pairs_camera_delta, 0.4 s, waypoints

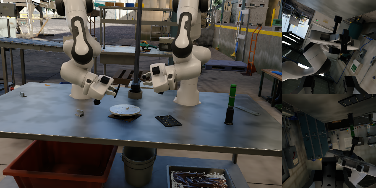R -132 -9 1375, 92 40 -1, 19 -42 89, 16. L 21 -72 1394, -98 20 8, 6 63 -77, 40. Camera 1309, 4 -96 -27

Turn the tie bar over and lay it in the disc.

R: position x=+25 y=-40 z=-1 rotation rx=+14.5 ry=+9.6 rz=-21.9 grip=-16 | L: position x=-52 y=+4 z=-46 rotation rx=+6.4 ry=-5.4 rz=+17.8
